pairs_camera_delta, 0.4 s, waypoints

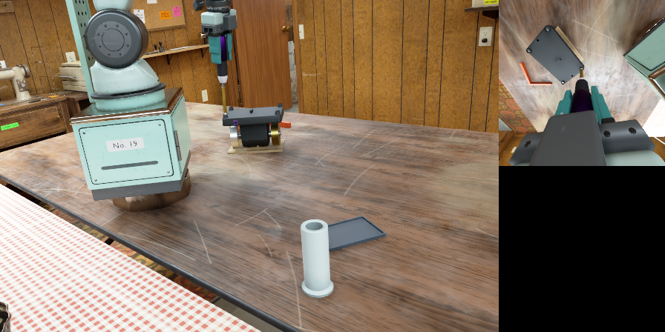R -78 -304 1172, 3 88 47, -58 40 -71, 35. Camera 408, -10 -93 -35

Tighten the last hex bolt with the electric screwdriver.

position x=-1 y=+4 z=+2 grip=-35
